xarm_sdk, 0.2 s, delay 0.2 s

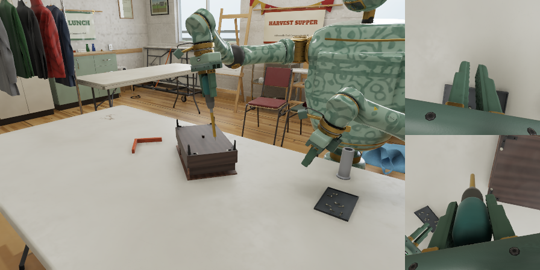R 607 -305 323, 2 18 -98, -26 -95 -18, 34. L 495 -6 132, -3 -38 -93, -100 2 2, 10. Base. Camera 1269 240 515, -70 -61 -36, -65 76 -1
right.set_servo_cartesian([606.7, -305.0, 323.5, -169.4, 1.4, -15.2])
right.set_gripper_position(264)
left.set_servo_cartesian([494.5, -6.2, 132.1, 178.7, -22.2, -90.9])
left.set_gripper_position(74)
base.move(0.0, 0.0, 0.0)

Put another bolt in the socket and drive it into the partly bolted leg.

right.set_servo_cartesian([634.6, -359.3, 297.9, -179.5, -0.7, -15.4])
right.set_gripper_position(0)
left.set_servo_cartesian([488.6, 61.2, 68.5, 179.2, -5.3, -85.8])
left.set_gripper_position(152)
base.move(0.0, 0.1, 0.0)
